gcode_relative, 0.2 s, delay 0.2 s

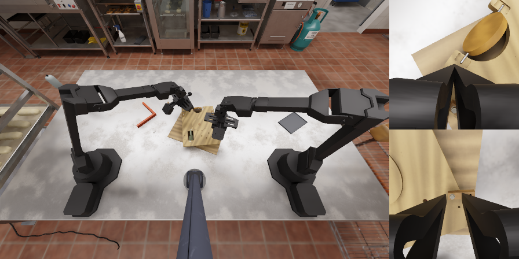R 240 -120 830, 1 0 -100, -28 -96 -1, 17. L 403 39 809, 21 -27 -94, -79 -61 0, 0. Head 0 60. Camera -93 0 1412, 50 0 -87, 0 -100 0

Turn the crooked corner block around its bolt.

T1 G91 G1 X0.3 Y-0.2 Z0.0 A0.0 B-0.1 C-2.9 S17.2
T2 G91 G1 X0.0 Y0.0 Z0.0 A0.0 B0.0 C0.0 S0.4
